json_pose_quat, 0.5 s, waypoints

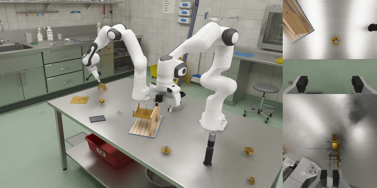R 206 -773 89, -14 54 -83, -55 -74 -39, 10. L 558 277 296, 0 0 -100, 0 100 0, 80. Camera 1508 967 858, -68 -62 -39, -68 73 3
{"right": {"position": [0.206, -0.773, 0.089], "rotation": [0.250, -0.921, 0.259, 0.146], "gripper": 0.010}, "left": {"position": [0.558, 0.277, 0.296], "rotation": [0.002, -0.001, -1.000, -0.001], "gripper": 0.080}}

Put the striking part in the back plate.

{"right": {"position": [0.204, -0.764, 0.073], "rotation": [0.249, -0.922, 0.260, 0.145]}}
